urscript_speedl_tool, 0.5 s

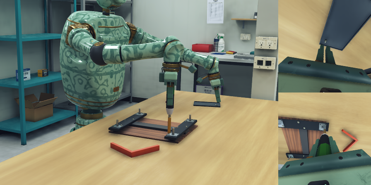R 127 336 1500, 0 100 1, -11 1 -99, 30. L 446 464 2126, 23 97 -2, 9 0 100, 8. Base. Camera 502, 0 20 98, 100 -2 0

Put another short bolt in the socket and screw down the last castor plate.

speedl(in_tool([0.001, 0.001, 0.010, 0.00, 0.00, 0.00]), a=5) # right
rq_move(254) # right
speedl(in_tool([0.000, 0.000, 0.000, 0.00, 0.00, 0.00]), a=5) # left
rq_move(235) # left
set_base([0.000, 0.000, 0.000])
